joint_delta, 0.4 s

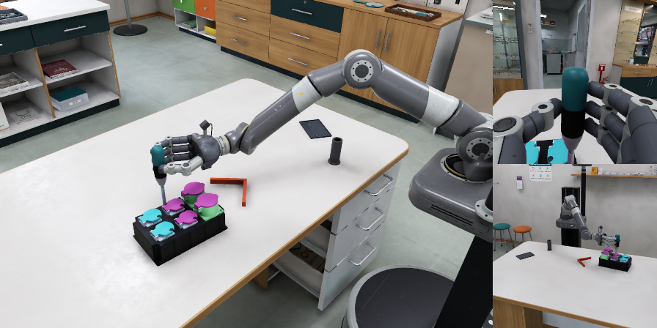R joints -23 60 17 74 107 56 -78, 702 629 235, 31 95 0, 95 -31 0, 30, tips 0 -29 175, 30 24 178, 0 24 178, -30 24 178. Torso joints 679. Base. Camera -129 1197 915, 55 -61 -57, -74 -67 1

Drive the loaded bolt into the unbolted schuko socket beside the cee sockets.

R500506499499500503494485t500524491i500486495m500486495r500486495
